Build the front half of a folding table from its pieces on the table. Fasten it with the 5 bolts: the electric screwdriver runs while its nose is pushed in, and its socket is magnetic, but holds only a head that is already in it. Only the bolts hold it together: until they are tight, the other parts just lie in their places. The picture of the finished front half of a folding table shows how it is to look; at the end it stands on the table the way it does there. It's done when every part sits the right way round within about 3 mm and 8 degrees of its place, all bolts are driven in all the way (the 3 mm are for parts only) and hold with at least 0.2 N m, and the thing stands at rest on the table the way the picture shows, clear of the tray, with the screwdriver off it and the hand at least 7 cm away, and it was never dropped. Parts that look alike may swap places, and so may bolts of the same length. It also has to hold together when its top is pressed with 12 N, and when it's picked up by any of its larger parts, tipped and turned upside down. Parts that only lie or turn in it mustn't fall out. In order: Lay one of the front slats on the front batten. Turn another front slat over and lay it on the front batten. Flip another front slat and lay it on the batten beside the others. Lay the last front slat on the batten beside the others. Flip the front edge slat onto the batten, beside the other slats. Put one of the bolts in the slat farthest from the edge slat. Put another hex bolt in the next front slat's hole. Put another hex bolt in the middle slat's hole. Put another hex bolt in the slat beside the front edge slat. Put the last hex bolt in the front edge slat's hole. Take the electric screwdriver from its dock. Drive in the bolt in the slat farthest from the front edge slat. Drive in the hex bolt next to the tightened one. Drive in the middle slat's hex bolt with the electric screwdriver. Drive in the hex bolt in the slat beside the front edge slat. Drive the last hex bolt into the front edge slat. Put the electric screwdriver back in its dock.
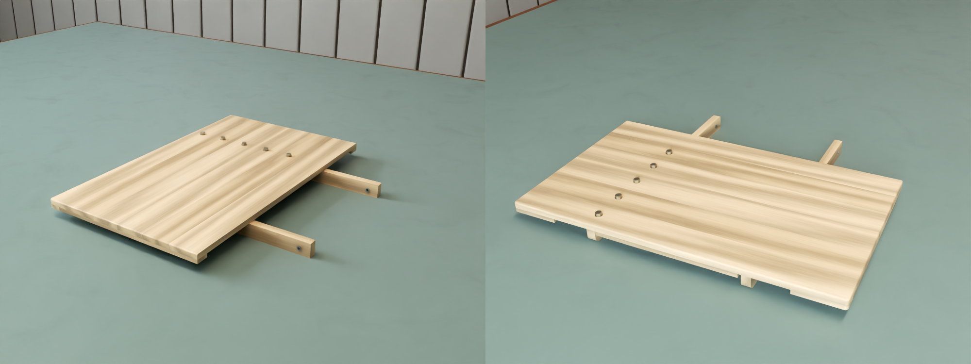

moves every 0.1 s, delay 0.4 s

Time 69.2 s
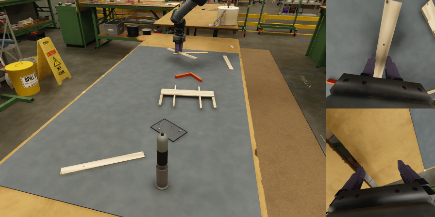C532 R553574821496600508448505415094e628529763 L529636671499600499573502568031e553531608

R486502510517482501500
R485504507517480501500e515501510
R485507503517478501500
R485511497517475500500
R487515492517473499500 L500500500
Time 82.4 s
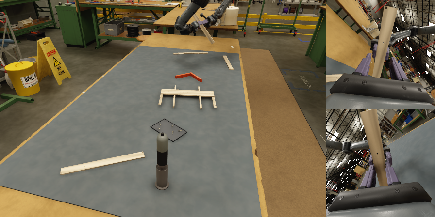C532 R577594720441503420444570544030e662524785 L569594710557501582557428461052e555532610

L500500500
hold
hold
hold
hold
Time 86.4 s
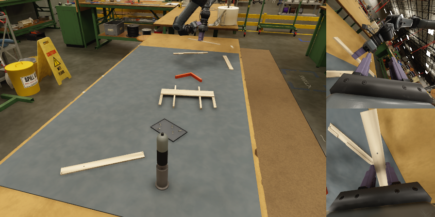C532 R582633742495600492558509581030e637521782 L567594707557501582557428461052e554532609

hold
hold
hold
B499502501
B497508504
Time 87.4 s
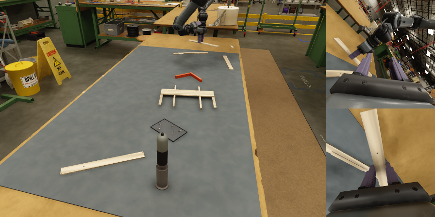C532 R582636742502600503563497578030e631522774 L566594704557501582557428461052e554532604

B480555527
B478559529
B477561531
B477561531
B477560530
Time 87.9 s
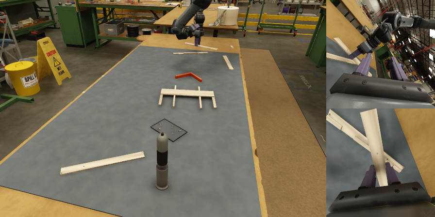C532 R570636712502600502556497583030e615522747 L558594673550501587560428466052e554532571

B478558529
B480553527
B483548524
B485541521
B488533517
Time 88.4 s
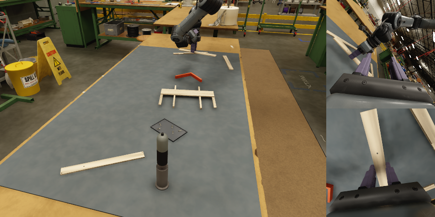C532 R558636669502600503546497589030e599522708 L550594629539501592564428474052e558532527

B491524512
B495515507
B498507503
B500506503
B500514507
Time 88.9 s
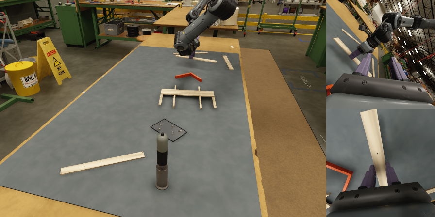C532 R553636637501600503538497592030e591522684 L548594597531501595566428479052e564532499

B499526513
B498537517
B498545521
B497552524
B497558527
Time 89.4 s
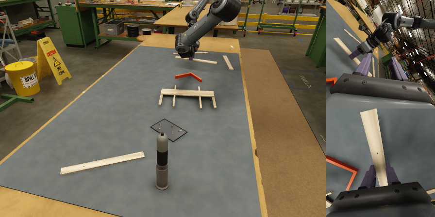C532 R550636631501600503536497593030e586522675 L547594590529500596566428480052e564532490

B496562530
B496564531
B496565531
B496564530
B496561529
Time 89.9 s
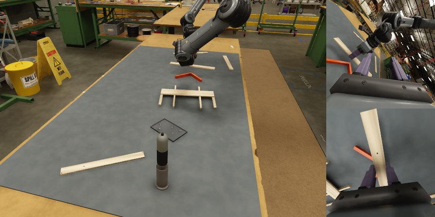C532 R539636596501600503527497596030e571522642 L540594555520501598568428487052e567532456

B497557528
B498551525
B498544521
B498535516
B499525512
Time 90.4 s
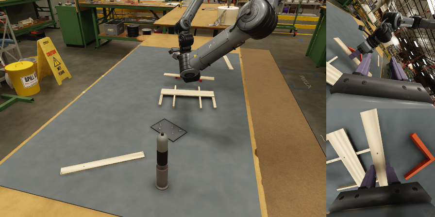C532 R531636550501600503516497599030e556522601 L536594510509501600569428495052e574532416

B499515508
hold
hold
hold
hold
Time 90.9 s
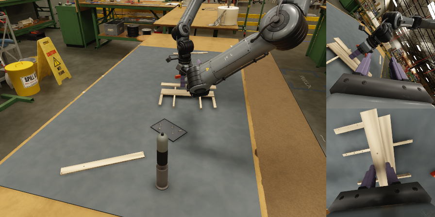C532 R528636524500600503509497600030e551522580 L536594484502501600569428500052e580532396

hold
hold
hold
hold
hold
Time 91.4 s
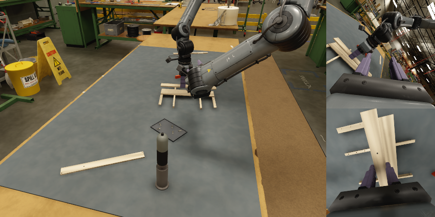C532 R528636524500600503509497600030e551522580 L536594484501501600569428500052e580532396

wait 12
R500501499
R500505497
R499510494
R499517491
R499521490500499500500
R500521492
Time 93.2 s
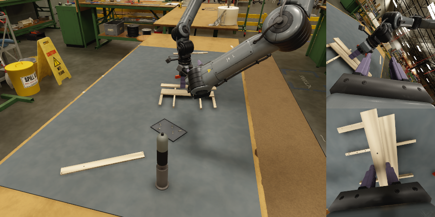C532 R528637523500600503509497600030e551523579 L536594484501501600569428500052e580532396

R499516495
R499509498
R500505500
R500504501
R500504501
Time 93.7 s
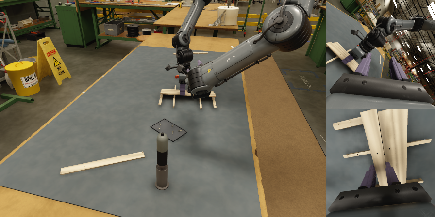C532 R527647519501600503508497600030e552526568 L536594484501501600569428500052e580532396

R500504500
R499503501
hold
hold
hold
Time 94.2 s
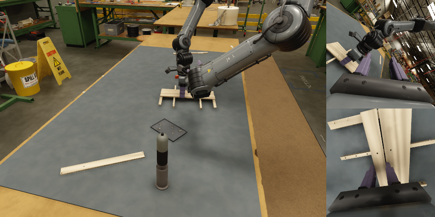C532 R527650519500600503508497600030e553527565 L536594484501501600569428500052e580532396

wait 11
R499499500
R499498500
R500498501
R500499502
R499500503
R499501503
hold
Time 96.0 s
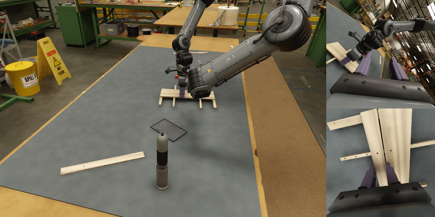C532 R527650519500600503508497600030e553527566 L536594484501501600569428500052e580532396

R500500501500500500508
hold
hold
hold
hold
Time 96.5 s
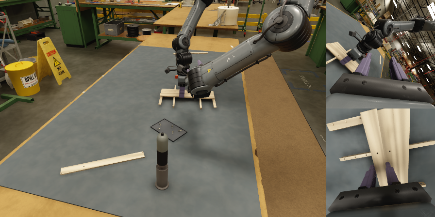C532 R527650520500600503508497600030e553527566 L536594484501501600569428500052e580532396

R500498500
R500495501
R500495510
R501499520
R502503518
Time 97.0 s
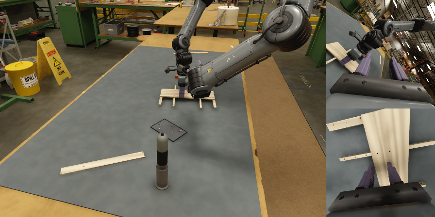C532 R527649520500600503508497600038e553527567 L536594484501501600569428500052e580532396

R502505506
R501505498
R501504498
R500503500
hold
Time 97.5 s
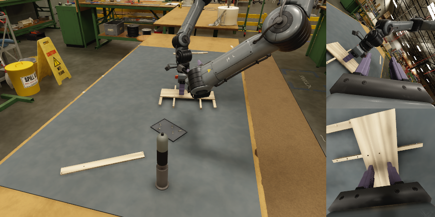C532 R527649527500600503508497600038e553526572 L536594484501501600569428500052e580532396

hold
hold
hold
hold
hold
hold
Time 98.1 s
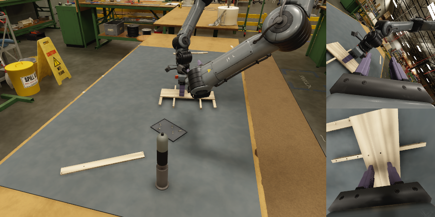C532 R527650526501600503508497600038e553527571 L536594484501501600569428500052e580532396

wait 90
R500501501 L500500499
R500497502 L497502494497500497500
R501492503 L492505488492500492500
R500484503 L486508479487499487500
R501478504 L481511472483497483500
R503477510 L478512467480496481500
R504478515 L477512466478494479500
R505480520 L477510465478492480500
R507482523 L478510464478491481500
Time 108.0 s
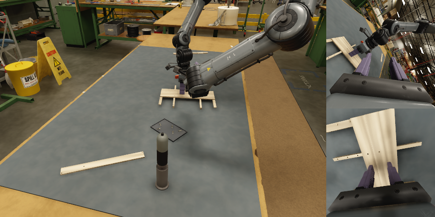C532 R528645528500600503508497600038e552524579 L531597477501516599557419512052e580529391

R507483525 L478511463478489481500
R506483526 L476512462478487482500
R507484525 L476513461479486483500
R508484523 L476512462479485485500
R507484522 L476512462478483486500
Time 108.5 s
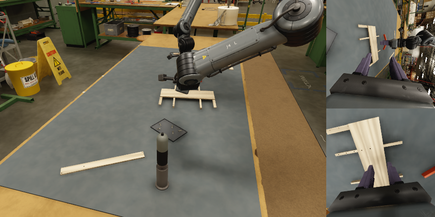C532 R531633538500600503508497600038e554517595 L519602457501554584519417553052e577523384

R505484523 L475512461478482487500
R504484524 L475511461478481489500
R505485524 L475510462478480491500
R506486524 L477511462478480492500
R506485523 L478511462478479494500e483499513
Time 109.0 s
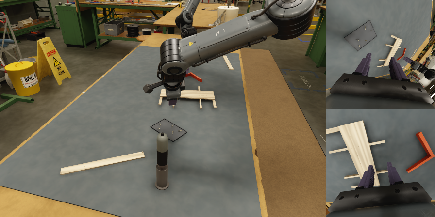C532 R534624551500600503508497600038e558510609 L506608435501583556476446581052e568518384

R505484522 L477510464479479496500
R505485520 L478509467481481497500
R502489515 L483505474486486499500
R501494510 L491503482491491500500
R502498504 L497502490495495500500
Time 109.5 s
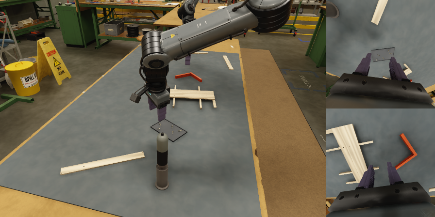C532 R537615564500600503508497600038e564501621 L493613414501598518438486577052e557516390

L499501498
hold
R500500500
hold
hold
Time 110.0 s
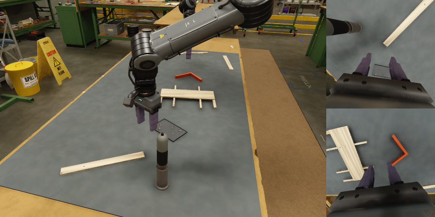C532 R538611570500600503508497600038e567497624 L487615404501600499423501564052e552515393

B500505496
B501513490
B503523482
B504532475
B504541469
B505548464
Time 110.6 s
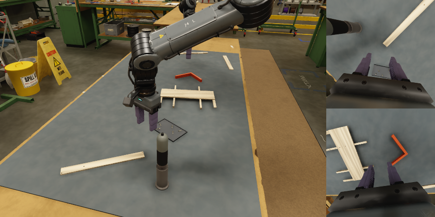C532 R539611570500600503509497600038e568497623 L486616404501600499424501565052e551515392

B507554459
B508559455
B508562452
B508565450
B509566449
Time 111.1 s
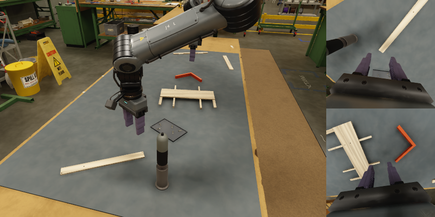C532 R544611556501600503520497598038e580497604 L473616397501600499432501573052e534515377

B509566449
B509564450
B508561453
B507557456
B506551460
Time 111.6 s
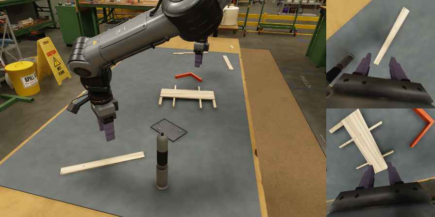C532 R549611532501600503539497592038e594497572 L449615390501600499447501585052e505515358

B505544466
B504537471
B504529477
B502521484
B501511492
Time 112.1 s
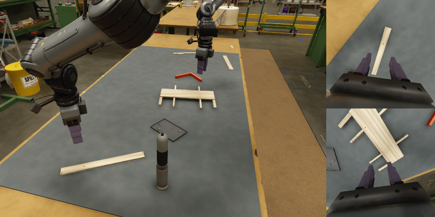C532 R550611511502600502554497584038e601497543 L427615388500600499462501593052e478515347

hold
hold
hold
hold
hold
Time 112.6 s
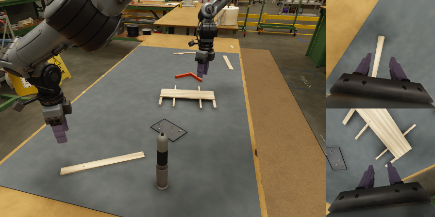C532 R549611503502600502559497580038e602498534 L418615388500600499468501595052e468515345

hold
hold
hold
hold
hold
hold
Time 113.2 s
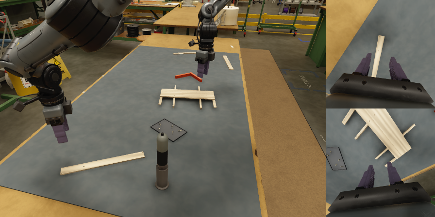C532 R550611503502600502559497580038e602497534 L418615389500600499468501595052e469515345

R500502500 L500502500
R500507500e500507500 L500507500e500507500
R500515500e500516500 L500515500e500516499
R501522500e501523500 L500522500e500523499
R500525500e501526500 L500526500e500527499
R500527500e500528501 L500527500e499529499
R500527500e500528502 L500527499e498529498
R500523500e500525503 L500523500e497527497
